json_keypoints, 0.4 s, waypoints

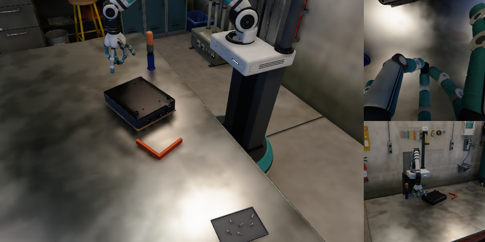R 636 -194 121, 0 -1 -100, 67 -74 1, 12, tips 0 -13 145, 97 -32 141, 9 12 146, -8 12 146, -98 -32 141. Base. Camera 875 1030 773, -34 -68 -65, -91 42 2
{"arm": {"points": [635.4, -192.3, 241.5, 624.8, -181.8, 121.3, 646.3, -205.6, 121.6], "thumb": [0.0, -13.4, 145.4], "index": [97.1, -31.9, 140.6], "middle": [8.6, 11.8, 145.5], "ring": [-8.1, 11.6, 145.9], "little": [-97.8, -31.6, 140.8]}, "base": [0.0, 0.0, 0.000]}

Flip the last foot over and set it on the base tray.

{"arm": {"points": [684.3, -111.2, 240.8, 676.7, -105.6, 120.7, 692.3, -118.1, 120.8], "thumb": [0.0, -11.4, 144.7], "index": [98.0, -32.0, 140.2], "middle": [6.6, 9.8, 144.5], "ring": [-6.1, 8.6, 144.9], "little": [-98.0, -31.4, 140.2]}, "base": [-0.1, 0.0, 0.000]}
